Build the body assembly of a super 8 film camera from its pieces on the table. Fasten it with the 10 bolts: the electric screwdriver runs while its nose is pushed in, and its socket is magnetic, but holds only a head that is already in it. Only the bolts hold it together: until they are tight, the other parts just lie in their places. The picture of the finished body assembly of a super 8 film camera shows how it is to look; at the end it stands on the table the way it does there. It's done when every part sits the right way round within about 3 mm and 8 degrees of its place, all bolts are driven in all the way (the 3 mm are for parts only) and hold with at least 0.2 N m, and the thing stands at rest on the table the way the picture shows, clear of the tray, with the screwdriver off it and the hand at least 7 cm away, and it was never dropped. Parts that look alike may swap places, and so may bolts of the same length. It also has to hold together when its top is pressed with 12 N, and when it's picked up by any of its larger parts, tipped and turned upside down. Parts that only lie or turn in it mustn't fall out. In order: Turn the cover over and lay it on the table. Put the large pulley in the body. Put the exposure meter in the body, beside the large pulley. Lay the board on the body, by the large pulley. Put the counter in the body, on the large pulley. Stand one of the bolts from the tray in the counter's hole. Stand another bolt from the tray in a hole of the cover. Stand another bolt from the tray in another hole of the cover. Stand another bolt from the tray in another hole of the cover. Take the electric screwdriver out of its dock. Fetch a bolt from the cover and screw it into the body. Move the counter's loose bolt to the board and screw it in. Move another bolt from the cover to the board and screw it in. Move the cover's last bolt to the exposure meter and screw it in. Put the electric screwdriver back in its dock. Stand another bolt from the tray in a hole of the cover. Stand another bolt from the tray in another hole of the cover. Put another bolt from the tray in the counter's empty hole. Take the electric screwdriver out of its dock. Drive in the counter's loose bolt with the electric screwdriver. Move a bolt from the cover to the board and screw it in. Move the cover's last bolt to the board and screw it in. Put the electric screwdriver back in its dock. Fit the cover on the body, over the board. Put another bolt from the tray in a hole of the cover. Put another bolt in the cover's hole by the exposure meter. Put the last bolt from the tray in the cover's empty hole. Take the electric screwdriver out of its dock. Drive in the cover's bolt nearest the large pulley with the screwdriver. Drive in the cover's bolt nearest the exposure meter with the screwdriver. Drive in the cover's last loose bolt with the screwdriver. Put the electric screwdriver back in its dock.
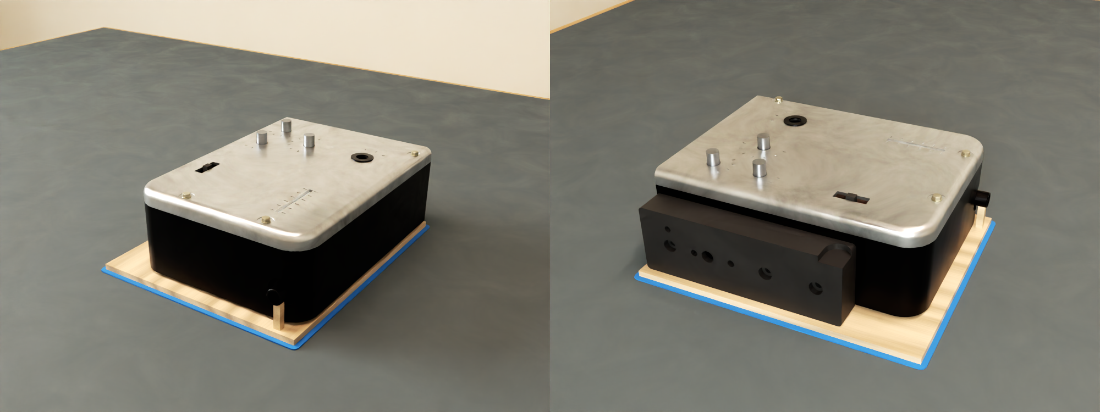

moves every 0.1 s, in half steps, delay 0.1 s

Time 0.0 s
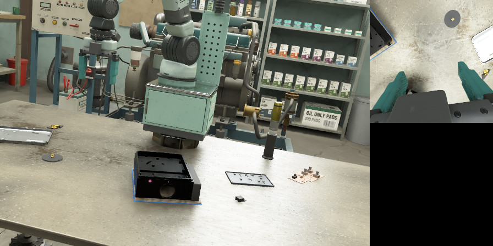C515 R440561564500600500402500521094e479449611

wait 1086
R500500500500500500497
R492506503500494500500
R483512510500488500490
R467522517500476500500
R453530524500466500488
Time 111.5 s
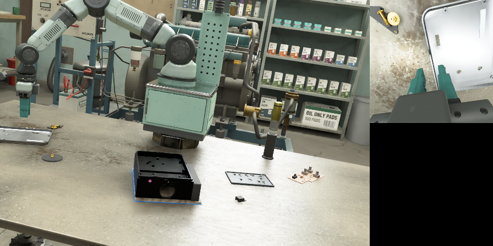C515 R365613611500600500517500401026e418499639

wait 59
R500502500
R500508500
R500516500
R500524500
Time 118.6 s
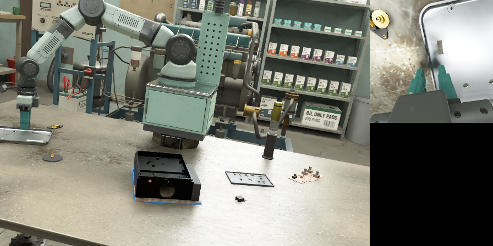C515 R366626611500600500517500402026e415508638

R499506502
hold
R500500500
hold
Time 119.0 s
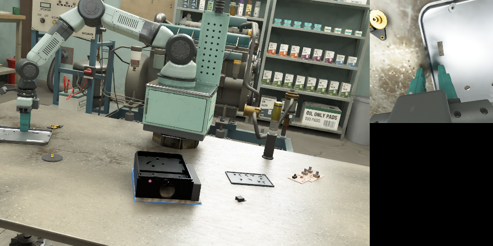C515 R366626611500600500517500402026e415509638

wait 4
R500500500500500500474
hold
hold
hold
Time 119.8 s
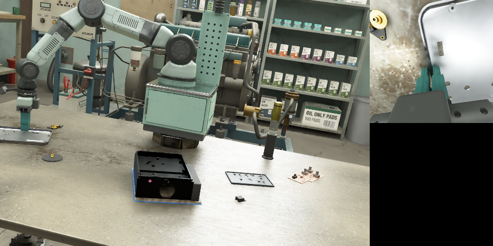C515 R366626611500600500517500402003e415509638

hold
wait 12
R500500500
R500498500504500502500
R500490500508500501500
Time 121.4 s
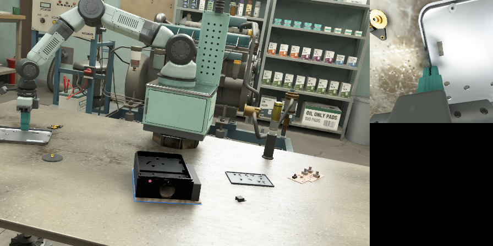C515 R366626611500600499518500402003e415508638

R499484497510500502500
R499474497516500502500
R501458498524500506500
R500444496532500507500
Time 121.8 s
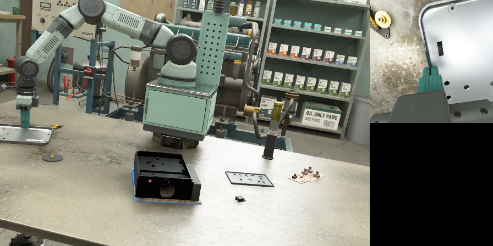C515 R366621610498599512517512402003e417503630

R499438493536500506500
R499436487538500507500
R502434479540500508500
R504436474543500507500
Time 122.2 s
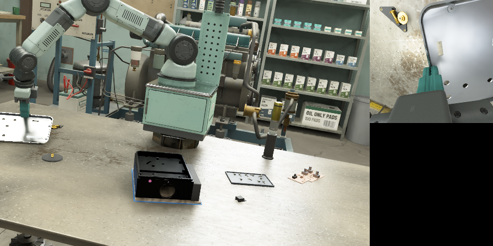C515 R366609608493593536516536408003e423497613

R503442471543500507500
R503444471539500505500
R505444472534500506500
R502444479526500504500
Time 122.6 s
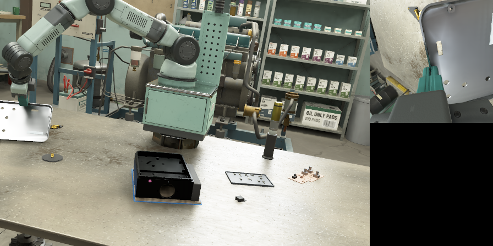C515 R367596603489578562514563423003e429500598

R502440484518500503500
R502436494510500502500
R503436497504500502500
R503440499
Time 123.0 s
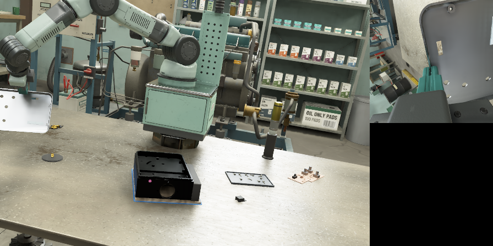C515 R367583600487570571512572432003e432495595

R501448498
R500460500
R500476500
R500488500
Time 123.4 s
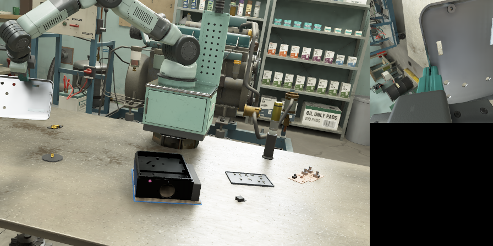C515 R368573600487569571512572432003e434490596

hold
R500498500
hold
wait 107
R504500495500502500500
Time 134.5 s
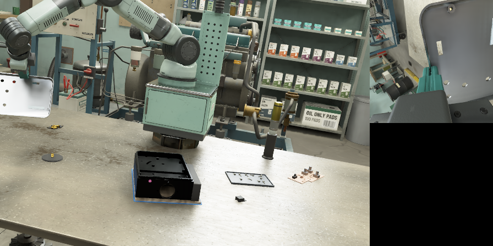C515 R368572600487569571512572432003e435490596

R510500487500504500500
R520498474498506499500
R532498459498510499500
R542496446500514500500
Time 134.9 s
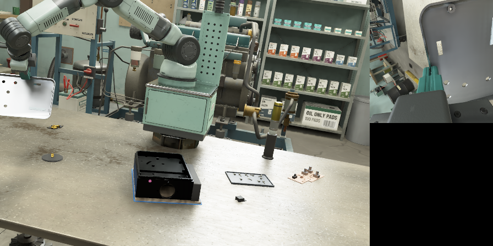C515 R373572593492570571508572431003e436491594

R550498436500518500500
R554496432500518500500
R562498430500518500500
R563496431500520500500
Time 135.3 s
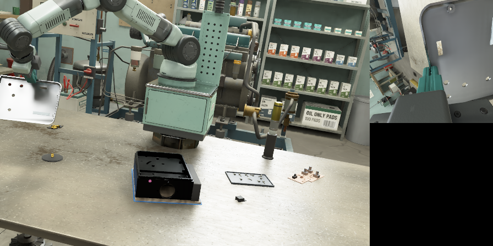C515 R384572580500570572500572430003e439495586

R563496433500520500500
R567498433500520500500
R568498440500520500500
R573498439500520500500
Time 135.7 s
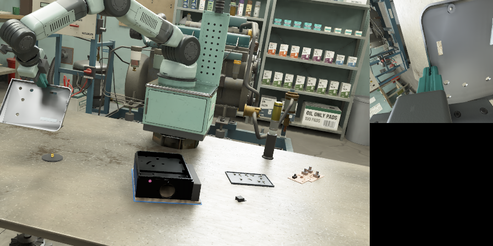C515 R398571566511569571489572431003e443498580

R571498443500518500500
R574498442498520499500
R577500445498520499500
R580500449500520500500
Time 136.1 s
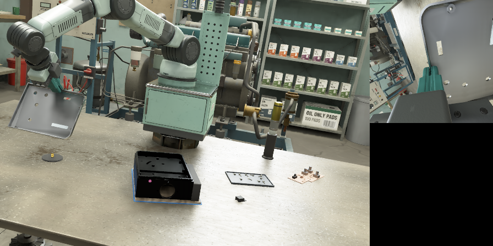C515 R415571554521570569480572433003e448500574

R578498452500520500500
R578496454500520500500
R580496453500520500500
R581498456500520500500
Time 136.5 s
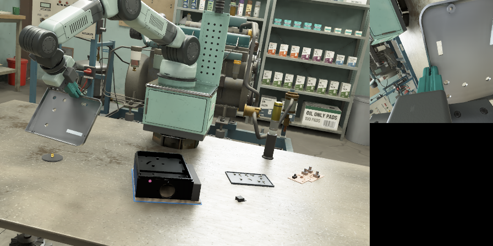C515 R434571543532569565469572438003e453499570

R584498459498520499500
R584498464498520499500
R586498464500522500500
R586496466500522500500
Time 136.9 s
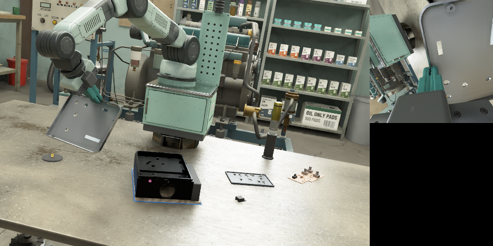C515 R451571536540569560461572443003e459496568

R587494469500520500500
R588496472500520500500
R589498474498520499500
R589500479498522499500
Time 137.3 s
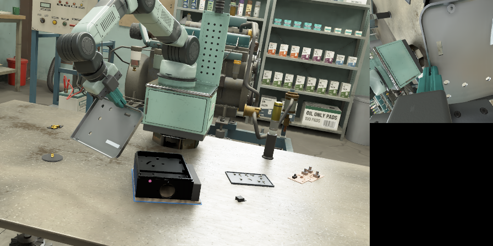C515 R470570530549569553453572449003e465491567

R592502482500522500500
R593500485500522500500
R595496485500522500500
R583494489500520500500
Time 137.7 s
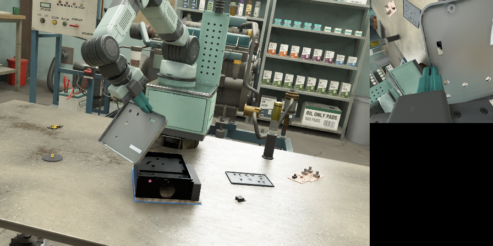C515 R492570526558569543444572459003e471485568

R571494491500518500500
R554496494500514500500
R534496497500508500500
R518498499
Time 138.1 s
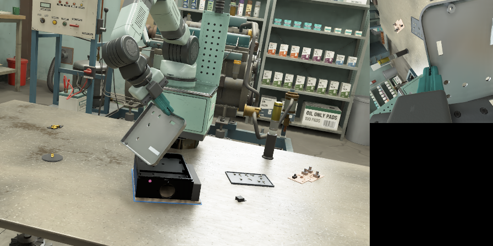C515 R502570525562569538441572464003e475481569

hold
hold
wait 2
R501498498499502502500
hold
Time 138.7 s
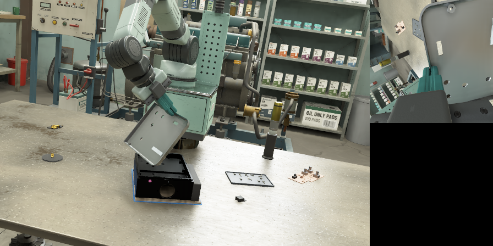C515 R503569525562569537440572465003e475481569

hold
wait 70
R500502500
R500506500
R502514501498498504500
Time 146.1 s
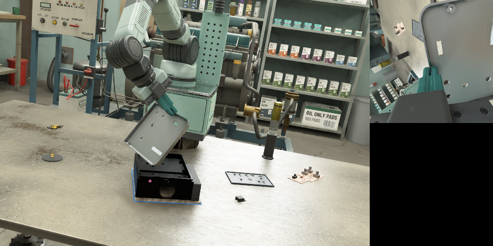C515 R503571525561570537440572464003e475481569

R507520505494498508500
R513526510491500516500
R518532514488500523500
R522536516485500526500
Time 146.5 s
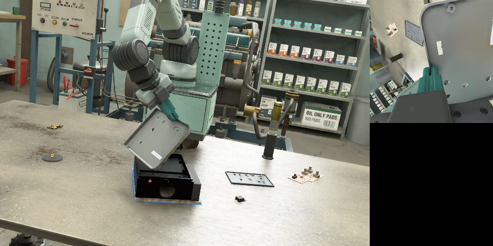C515 R506576527554578533433563460003e479478570

R524538514482500527500
R522538514483500530500
R522540514483500530500
R521542513483498530500
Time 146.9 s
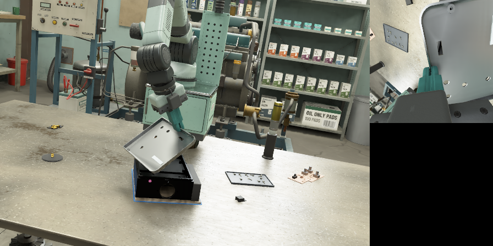C515 R511585530536591523422542454003e489472572

R516540509483500530500
R516540509481500529500
R512540507482500527500
R510540506485500526500
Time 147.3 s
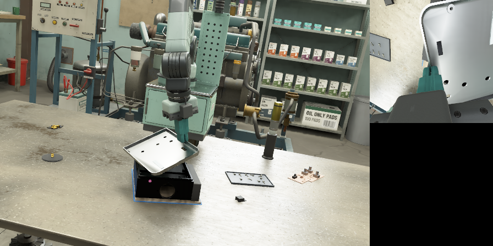C515 R514594532516598510416519449003e501469573

R508536506486500524500
R507530505487500521500
R505526504490500520500
R504522502491500516500
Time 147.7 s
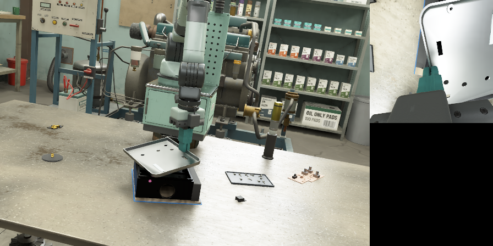C515 R516602533501600501414501449003e513471572

R504518502493500512500
R502512501496500509500
R502506501497500507500
R502504501
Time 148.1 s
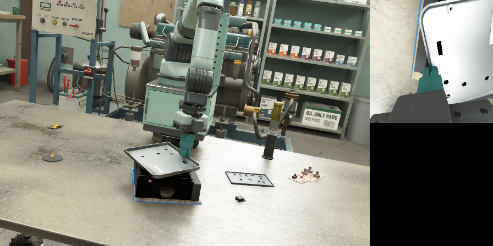C515 R516605534494600498414493449003e521473571

hold
R497500501499500502500
hold
R500498500
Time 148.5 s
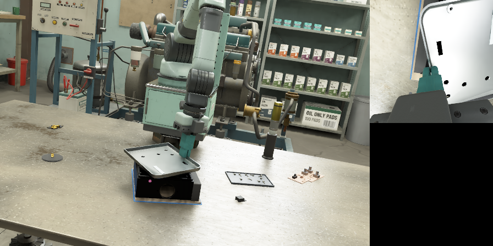C515 R516605534493600497414493449003e521473571

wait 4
R500500500498500504500
R500504500
R500508500496500505500
R500508500495500507500
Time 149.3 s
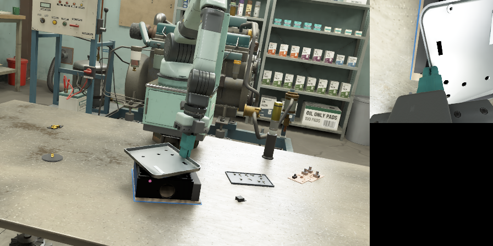C515 R516606534491600496415491449003e523474571

R500508500
R500508500498500506500
R500508500
R500508500
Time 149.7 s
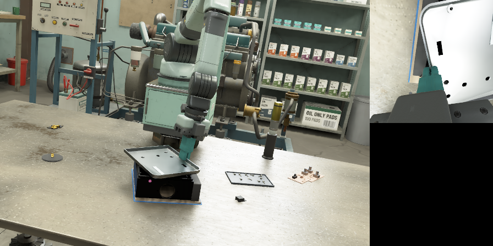C515 R516608534488599494415487449003e527476571

R500508500
R500498500
hold
hold
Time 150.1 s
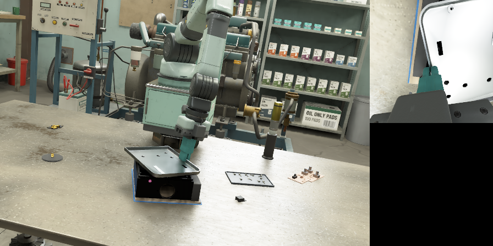C515 R516608534488599494415487449003e527476571

hold
hold
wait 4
R500500500500500500520
hold
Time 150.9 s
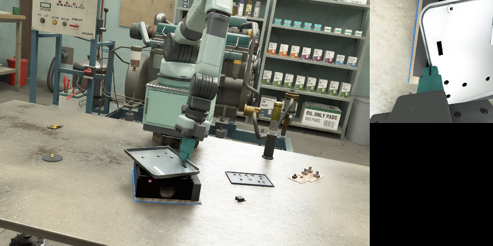C515 R516608534488599494415487449003e527476571

hold
hold
hold
hold
hold
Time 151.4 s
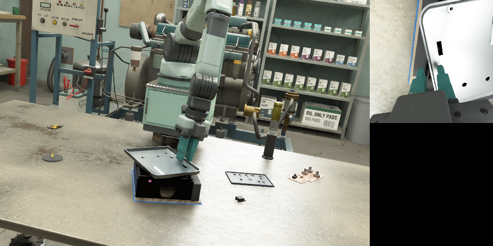C515 R516608534488599494415487449023e527476571

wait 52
R500494500
R500486500
R500476500
R500466500501500498500
